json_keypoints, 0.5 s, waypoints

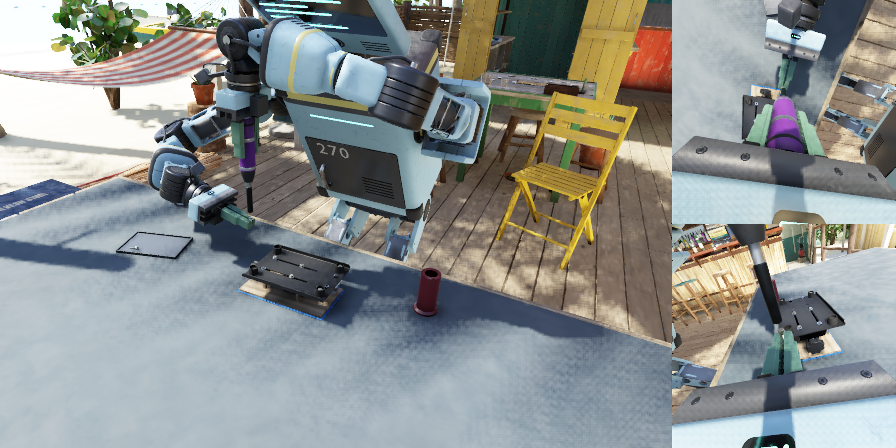R 432 -90 103, 0 98 -21, 100 0 0, 3. L 431 -82 273, 0 -4 -100, -100 0 0, 33. Base. Camera 1107 476 566, -78 -40 -47, -47 88 4
{"right": {"points": [432.5, -207.9, 128.3, 420.7, -90.5, 103.4, 443.5, -90.4, 103.4]}, "left": {"points": [432.0, -77.6, 393.1, 405.1, -82.0, 273.3, 457.9, -82.1, 273.1]}, "base": [0.0, 0.0, 0.000]}

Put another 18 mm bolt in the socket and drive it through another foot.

{"right": {"points": [432.3, -207.9, 128.3, 421.9, -90.5, 103.4, 442.1, -90.5, 103.4]}, "left": {"points": [433.1, -77.7, 386.1, 422.5, -82.2, 266.2, 442.8, -82.2, 266.1]}, "base": [0.0, -0.2, 0.000]}
